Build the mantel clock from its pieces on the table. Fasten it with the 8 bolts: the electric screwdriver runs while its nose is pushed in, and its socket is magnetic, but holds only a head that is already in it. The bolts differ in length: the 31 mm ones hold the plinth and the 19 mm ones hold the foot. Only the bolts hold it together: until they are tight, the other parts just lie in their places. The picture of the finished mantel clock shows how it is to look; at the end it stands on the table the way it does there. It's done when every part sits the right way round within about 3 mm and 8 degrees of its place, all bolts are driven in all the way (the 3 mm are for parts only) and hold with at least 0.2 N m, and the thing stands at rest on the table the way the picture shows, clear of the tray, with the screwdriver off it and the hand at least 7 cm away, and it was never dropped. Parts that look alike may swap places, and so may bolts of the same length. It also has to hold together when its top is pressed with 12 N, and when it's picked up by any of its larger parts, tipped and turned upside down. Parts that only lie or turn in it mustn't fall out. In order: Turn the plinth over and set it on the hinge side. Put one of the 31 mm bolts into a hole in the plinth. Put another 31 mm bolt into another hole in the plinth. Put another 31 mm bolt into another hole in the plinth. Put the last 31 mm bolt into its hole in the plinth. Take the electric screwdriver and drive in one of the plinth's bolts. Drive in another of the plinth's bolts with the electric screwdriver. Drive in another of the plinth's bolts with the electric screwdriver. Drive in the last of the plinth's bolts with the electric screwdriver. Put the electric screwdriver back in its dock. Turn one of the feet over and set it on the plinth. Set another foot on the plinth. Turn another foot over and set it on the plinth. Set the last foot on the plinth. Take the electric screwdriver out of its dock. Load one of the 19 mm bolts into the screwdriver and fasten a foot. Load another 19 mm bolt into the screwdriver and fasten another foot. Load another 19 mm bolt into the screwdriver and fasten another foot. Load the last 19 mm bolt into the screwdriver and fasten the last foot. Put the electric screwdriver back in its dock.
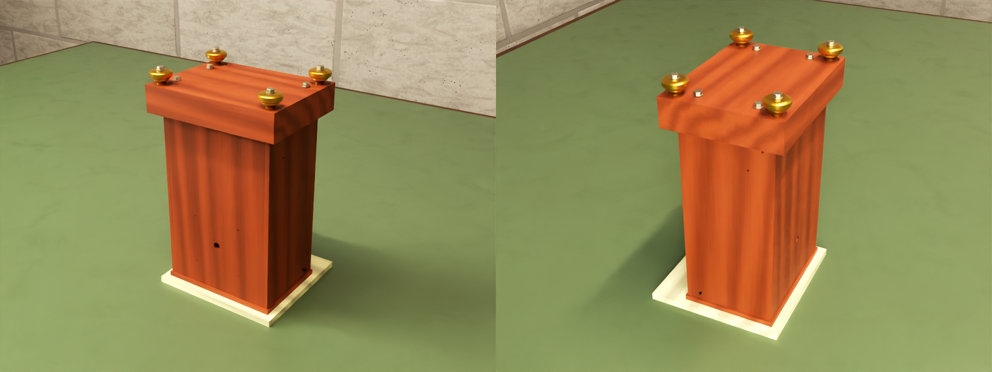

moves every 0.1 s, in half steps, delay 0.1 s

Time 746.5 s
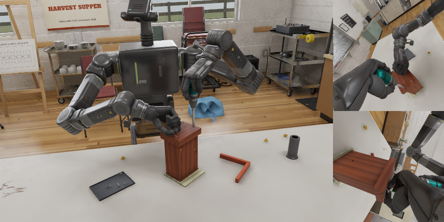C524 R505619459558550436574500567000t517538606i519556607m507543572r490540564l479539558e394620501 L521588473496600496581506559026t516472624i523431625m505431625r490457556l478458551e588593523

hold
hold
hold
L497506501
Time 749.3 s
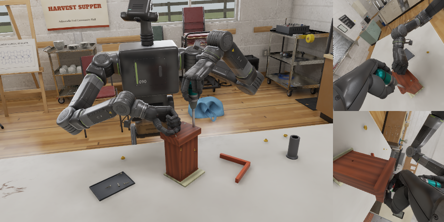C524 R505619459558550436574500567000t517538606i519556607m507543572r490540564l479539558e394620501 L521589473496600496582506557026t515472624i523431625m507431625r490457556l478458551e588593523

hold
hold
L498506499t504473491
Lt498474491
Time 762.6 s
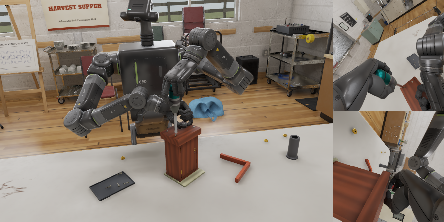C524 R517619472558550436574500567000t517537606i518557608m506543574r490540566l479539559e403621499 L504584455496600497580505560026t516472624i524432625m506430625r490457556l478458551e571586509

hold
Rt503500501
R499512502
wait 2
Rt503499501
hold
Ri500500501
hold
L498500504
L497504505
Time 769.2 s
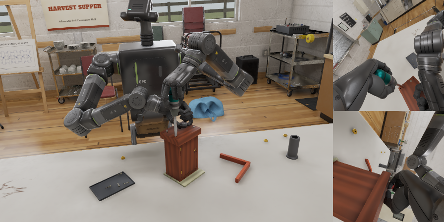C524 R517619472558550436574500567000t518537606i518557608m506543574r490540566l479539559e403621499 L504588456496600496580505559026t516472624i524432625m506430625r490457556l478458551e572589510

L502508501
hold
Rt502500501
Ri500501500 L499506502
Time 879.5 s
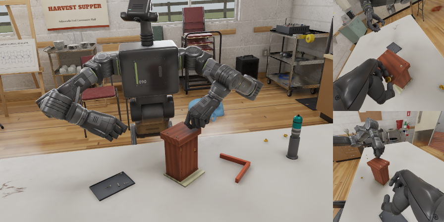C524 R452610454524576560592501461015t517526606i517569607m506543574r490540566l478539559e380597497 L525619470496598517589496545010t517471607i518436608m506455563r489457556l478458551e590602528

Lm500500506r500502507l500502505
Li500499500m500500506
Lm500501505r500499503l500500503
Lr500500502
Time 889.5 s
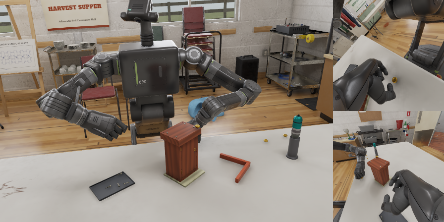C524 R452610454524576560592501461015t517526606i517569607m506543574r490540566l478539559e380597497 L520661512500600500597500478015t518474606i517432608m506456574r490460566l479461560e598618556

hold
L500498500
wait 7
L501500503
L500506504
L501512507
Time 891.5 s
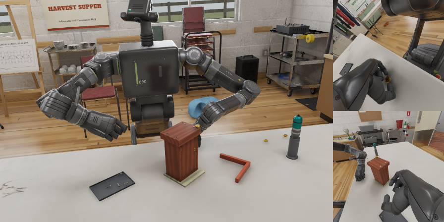C524 R452610454524576560592501461015t517526606i517569607m506543574r490540566l478539559e380597497 L520668514500600500598500478015t518474606i517432608m506456574r490460566l479461560e598619559

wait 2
L500498500t500498501i500503500
Lt500499500i500502499
Lt500496499i501504498m500500498r500499498l500499498
Lt500495498i501505498m500500497r500500497l501500497
Lm500500497l501500497
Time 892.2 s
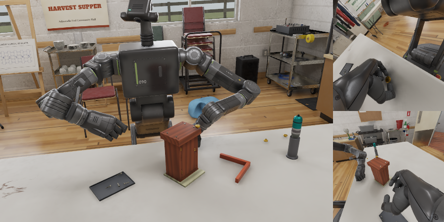C524 R452610454524576560592501461015t517526606i517569607m506543574r490540566l478539559e380597497 L520668514500600500598500478012t518472606i518434607m506456573r490460566l479461559e598619559

Lm500500497r500500497l501499497
Lt500497500i500502500m500500497r500500497l501500498
Lm500500497l500500498
Lt500497500i500503500m500500497r500499497l500500498
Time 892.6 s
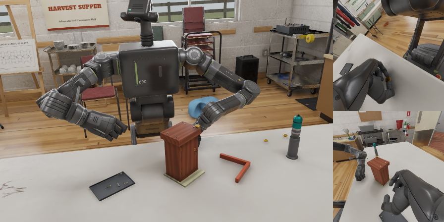C524 R452610454524576560592501461015t517526606i517569607m506543574r490540566l478539559e380597497 L520668514500600500598500478006t518468605i518438606m506456569r490460562l479460555e598619559

Lm500500497r500499497l500500498
Ll500499498
Lm500499499r500499499l500499499
hold
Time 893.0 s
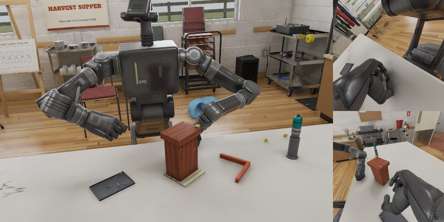C524 R452610454524576560592501461015t517526606i517569607m506543574r490540566l478539559e380597497 L520668514500600500598500478005t517468605i518438607m506456566r490459558l479460553e598619559

hold
Ll500500501
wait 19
L499498502
L499496502
L499490502
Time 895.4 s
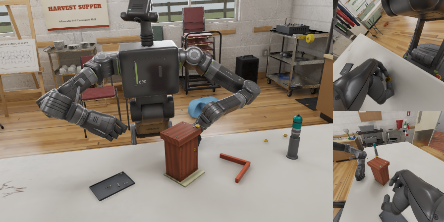C524 R452610454524576560592501461015t517526606i517569607m506543574r490540566l478539559e380597497 L520668514500600500598500478006t517468606i518438607m506455565r490458558l478459553e598619559

L500484500t501496499i501505498
L500484500m500500499r500499499l500499499
L499488502i501505498m500500498r500499498l500499498
Lt500495498
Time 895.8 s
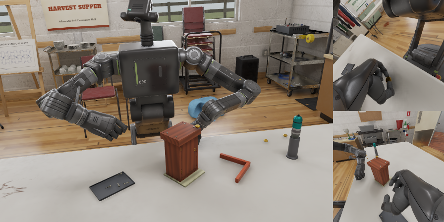C524 R452610454524576560592501461015t517526606i517569607m506543574r490540566l478539559e380597497 L520665514500600500598500478006t518468606i518439607m506455565r490458558l478459553e599618559

hold
hold
Lm500499499
Lr500499499
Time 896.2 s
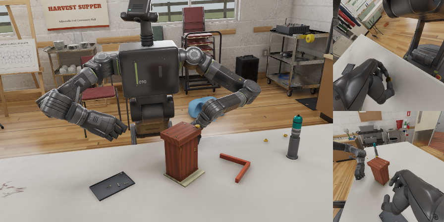C524 R452610454524576560592501461015t517526606i517569607m506543574r490540566l478539559e380597497 L520665514500600500598500478006t518468607i518439607m506455563r490457556l478458551e599618559

hold
Lt500494497
hold
hold
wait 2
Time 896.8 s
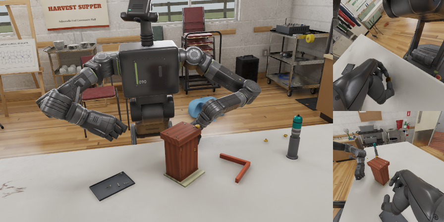C524 R452610454524576560592501461015t517526606i517569607m506543574r490540566l478539559e380597497 L520665514500600500598500478006t517468606i518439607m506454563r490457556l478458551e599618559

hold
hold
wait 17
Li501504499
hold
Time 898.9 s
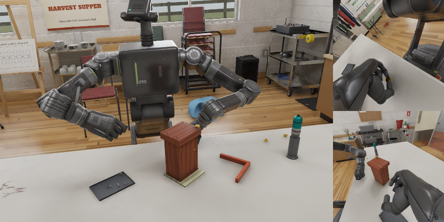C524 R452610454524576560592501461015t517526606i517569607m506543574r490540566l478539559e380597497 L520665514500600500598500478006t517468606i518439607m506454563r490457556l478458551e599618559

hold
L501496503
L502492501
L500486500
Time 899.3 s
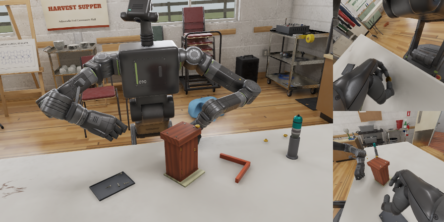C524 R452610454524576560592501461015t517526606i517569607m506543574r490540566l478539559e380597497 L520665514500600500598500478006t517467606i519439607m506454563r490457556l478458551e599618559

L500470500
L501450498
L504428493
L507412486
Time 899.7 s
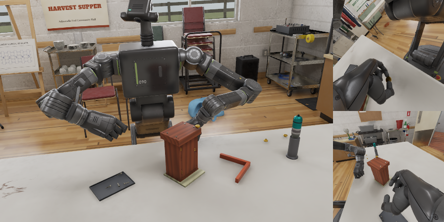C524 R452610454524576560592501461015t517526606i517569607m506543574r490540566l478539559e380597497 L520657514500600500598500478006t517467606i519439607m506454563r490457556l478458551e600615556

L511406474500498500500
L515406463t501495497
L513410453500496500500
L509414446500494500500
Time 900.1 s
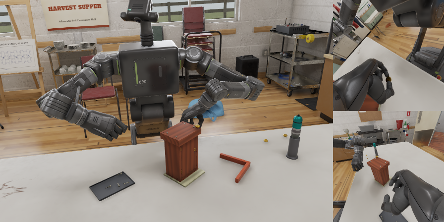C524 R452610454524576560592501461015t517526606i517569607m506543574r490540566l478539559e380597497 L523639508500600499598500479006t517467606i519439607m506454563r490457556l478458551e600610551

L506420440502494501500
L502424434500494500500
L495430426500494500500
L490436419501492498500
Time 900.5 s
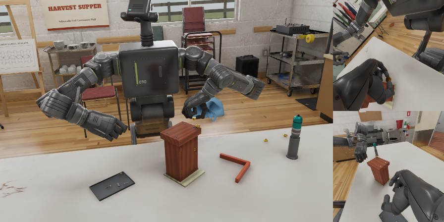C524 R452610454524576560592501461015t517526606i517569607m506543574r490540566l478539559e380597497 L524622495500600500599500484006t518467606i519439607m506454563r490457556l478458551e596605538

L483446415501492498500
L475454413498494499500
L467464411498494499500
L461472413498492499500e442462439
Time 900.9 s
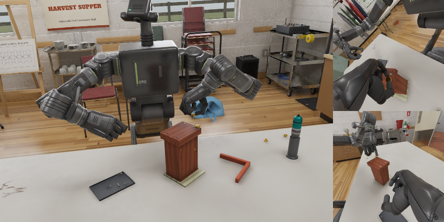C524 R452610454524576560592501461015t517526606i517569607m506543574r490540566l478539559e380597497 L520609474500600501599500489006t518467606i519439607m506454563r490457556l478458551e582597519

L456484415
L452498419497494501500
L453518433t501495498
L463536450496496500500
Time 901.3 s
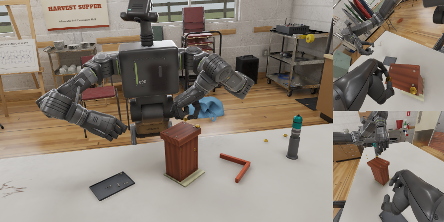C524 R452610454524576560592501461015t517526606i517569607m506543574r490540566l478539559e380597497 L511607457500600501600500493006t518467606i519439607m506454563r490457556l478458551e572592510

L478542473
L493540492
L499528502i500504498
L501516503
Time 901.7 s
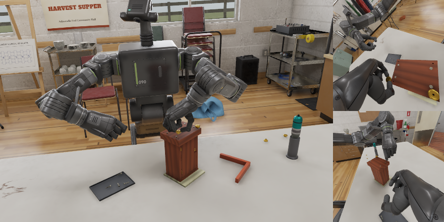C524 R452610454524576560592501461015t517526606i517569607m506543574r490540566l478539559e380597497 L506615450500600500600500495006t518467606i519439607m506454563r490457556l478458551e565594507

hold
hold
hold
hold
hold
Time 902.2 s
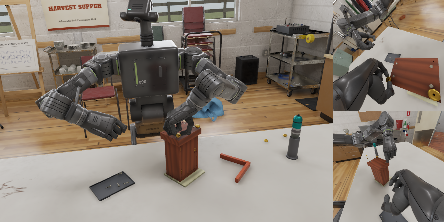C524 R452610454524576560592501461015t517526606i517569607m506543574r490540566l478539559e380597497 L506617450500600499600500495006t518468606i518439607m506454563r490457556l478458551e566596508

hold
hold
hold
hold
hold
L501498503
Lt500494497
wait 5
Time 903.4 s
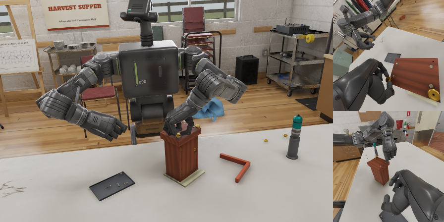C524 R452610454524576560592501461015t517526606i517569607m506543574r490540566l478539559e380597497 L506617450500600499600500495006t518467606i518439607m506454563r490457556l478458551e566596508

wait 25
Lt500494497
hold
hold
L501498503499500497500
L501498503498500495500
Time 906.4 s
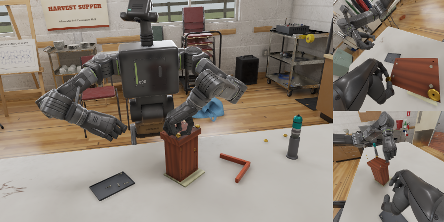C524 R452610454524576560592501461015t517526606i517569607m506543574r490540566l478539559e380597497 L506617450500600499600500495006t518467606i518439607m506454563r490457556l478458551e566596508

L500498504494500490500
L500498504491500487500
L500496504490500484500
L500496504490500484500
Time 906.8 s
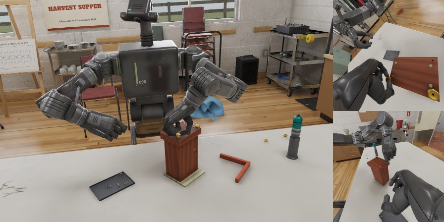C524 R452610454524576560592501461015t517526606i517569607m506543574r490540566l478539559e380597497 L506617450510599494599490495006t518467606i518439607m506454563r490457556l478458551e566594508

L499498502492500489500
L499500502495500493500
hold
hold
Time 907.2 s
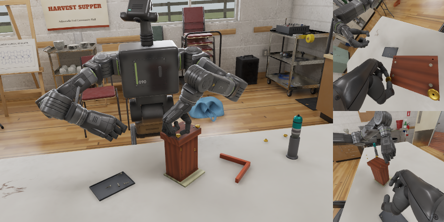C524 R452610454524576560592501461015t517526606i517569607m506543574r490540566l478539559e380597497 L506617450516598490599483496006t518467606i518439607m506454563r490457556l478458551e566593507

hold
hold
Li501504499
hold
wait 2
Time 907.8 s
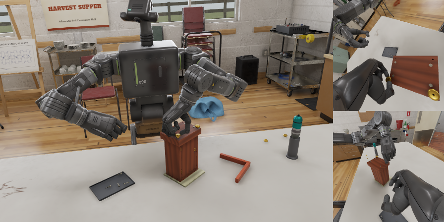C524 R452610454524576560592501461015t517526606i517569607m506543574r490540566l478539559e380597497 L506617450516598490599483496006t518467606i518439608m506454563r490457556l478458551e566593507

hold
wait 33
Lt501495497
hold
Li500505498
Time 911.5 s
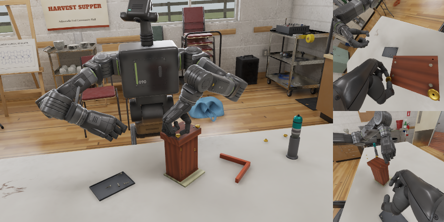C524 R452610454524576560592501461015t517526606i517569607m506543574r490540566l478539559e380597497 L506617450516598490599483496006t518467606i518439608m506454563r490457556l478458551e566593507

L503498504502500501500
L504498502504500500500
L502500501507500499500
L501500503510500498500
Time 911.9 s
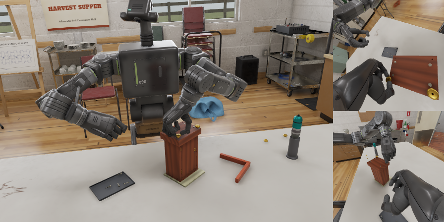C524 R452610454524576560592501461015t517526606i517569607m506543574r490540566l478539559e380597497 L506617450516598493599483495006t518467606i518439608m506454563r490457556l478458551e565593507

L501502503513500497500
L502502501513500497500
L502502501512500499500
L501502503509500500500
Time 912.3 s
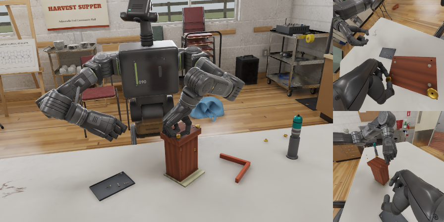C524 R452610454524576560592501461015t517526606i517569607m506543574r490540566l478539559e380597497 L506618450518598501598482494006t518467606i518439608m506454563r490457556l478458551e562592505

L501502503
hold
hold
hold
hold
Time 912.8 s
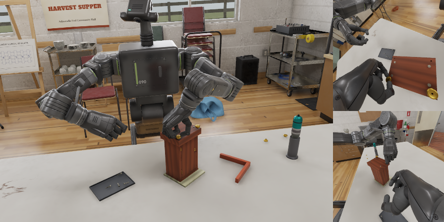C524 R452610454524576560592501461015t517526606i517569607m506543574r490540566l478539559e380597497 L506619450518598504598483493006t518467606i518439608m506454563r490457556l478458551e561591505

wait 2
Lt500496498i501503498
Lt500499499i500501499
Lt500501500i500499500
Lt500502500
Lt500503500i500498500
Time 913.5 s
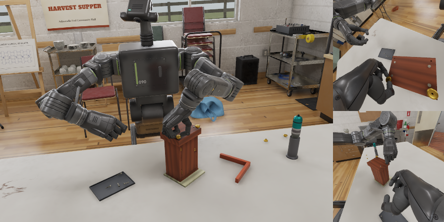C524 R452610454524576560592501461015t517526606i517569607m506543574r490540566l478539559e380597497 L506619450518598504598483493006t518468606i518439607m506454563r490457556l478458551e561591505

Lt500503500i500497500
Lm500501503r500501502l500500501
Lm500501506r500500504l500500503
Lt499502500i499497500r500501504l500501504
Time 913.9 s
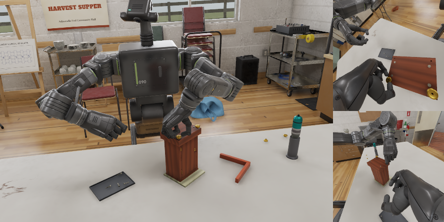C524 R452610454524576560592501461015t517526606i517569607m506543574r490540566l478539559e380597497 L506619450518598504598483493011t518471606i518436608m506455564r490457557l478458552e561591505

Lt499503500i499497500m500500506r500503504l501502506
Lm500500505r500503504
Lm500501505r500501504
Lr500500504l500500502
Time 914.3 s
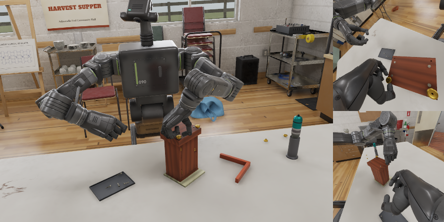C524 R452610454524576560592501461015t517526606i517569607m506543574r490540566l478539559e380597497 L506619450518598504598483493015t517474606i517433608m506456571r490460562l478460557e561591505

Lr500500502
Lr500500502
hold
Ll501501500
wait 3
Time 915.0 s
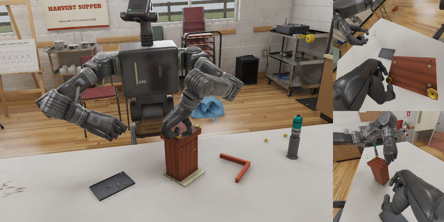C524 R452610454524576560592501461015t517526606i517569607m506543574r490540566l478539559e380597497 L506619450518598504598483493015t517474606i517432608m506457574r490460566l479461559e561591505

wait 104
L503494504
L503486504
L505470503
L506454505
L525452517
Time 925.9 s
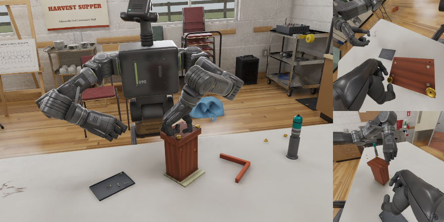C524 R452610454524576560592501461015t517526606i517569607m506543574r490540566l478539559e380597497 L507615450518598504598483494015t517474606i517432608m506457574r490460566l479461559e561590505

L549464532501502503500e545488518
L575482543499504506500
L590496553498506508500
L596510558501508507500
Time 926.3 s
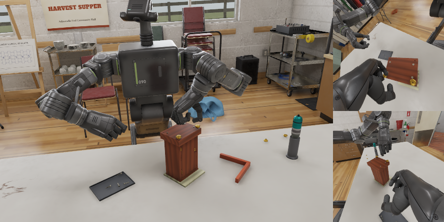C524 R452610454525576560592501461015t517526606i517569607m506543574r490540566l478539559e380597497 L518609457515599503599485492015t517474606i517432608m506457574r490460566l479461559e570588508

L596518558501508507500
L593524559500508509500
L592526558500508509500
L592528558500508509500
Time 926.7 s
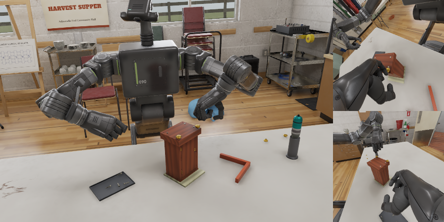C524 R452610454524576560592501461015t517526606i517569607m506543574r490540566l478539559e380597497 L541614471508600501599492485015t517474606i517432608m506457574r490460566l479461559e590596526

L590530557500508509500e557510577
L590534557501506507500
L586536555501506507500i500499500
L586538555500506504500
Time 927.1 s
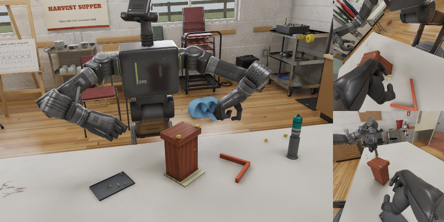C524 R452610454524576560592501461015t517526606i517569607m506543574r490540566l478539559e380597497 L560621483502600500598498480015t517474606i517432608m506457574r490460566l479461559e602598544

L585538553501504503500
L584540554
L584542554500500500500
L582542555
